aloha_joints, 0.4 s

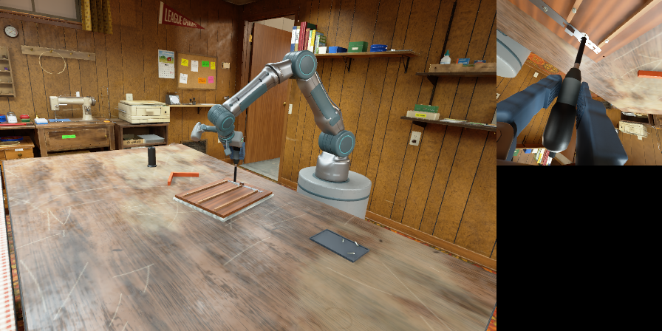R joints 14 34 95 -32 85 144, 452 -236 910, -58 -40 -71, 57 -82 0, 30. Torso joints 54. Base. Camera 1193 682 1213, -64 -71 -28, -75 66 7
[0.239, 0.599, 1.649, -0.551, 1.485, 2.517, 0.34, 0.054, 0.000, 0.000, 0.000]

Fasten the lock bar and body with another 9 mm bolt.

[0.237, 0.603, 1.648, -0.549, 1.484, 2.519, 0.24, 0.054, 0.000, 0.000, 0.000]
